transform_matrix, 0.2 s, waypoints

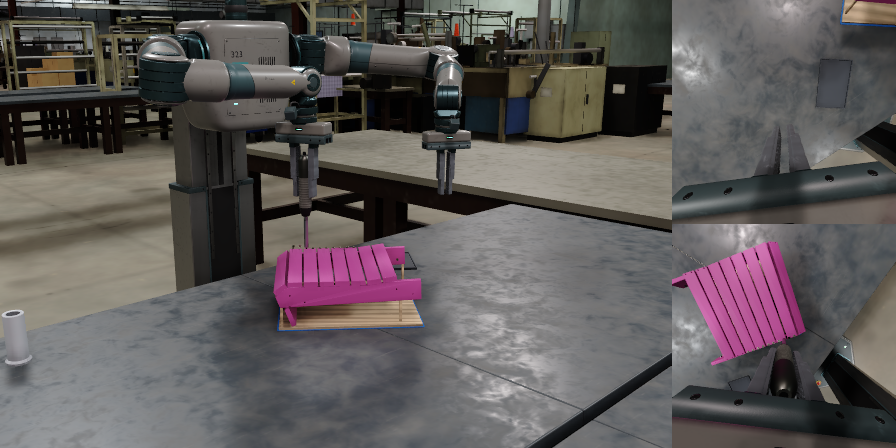R 477 -112 243, 0 0 -100, -92 -38 0, 30. L 505 379 181, 0 -1 -100, -48 -88 0, 12. Base. Camera 1766 -1172 582, -72 65 -24, 67 74 -1
right matrix: 0.384 -0.923 0.000 0.477 -0.923 -0.384 0.000 -0.112 0.000 -0.001 -1.000 0.243; gripper: 0.030
left matrix: 0.879 -0.478 0.000 0.505 -0.477 -0.879 -0.006 0.379 0.003 0.005 -1.000 0.181; gripper: 0.012
base: 0.000 0.000 0.000

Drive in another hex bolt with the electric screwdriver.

right matrix: 0.383 -0.924 0.002 0.476 -0.924 -0.383 0.000 -0.112 0.001 -0.001 -1.000 0.240; gripper: 0.000
left matrix: 0.879 -0.477 -0.001 0.505 -0.477 -0.879 -0.004 0.379 0.001 0.004 -1.000 0.180
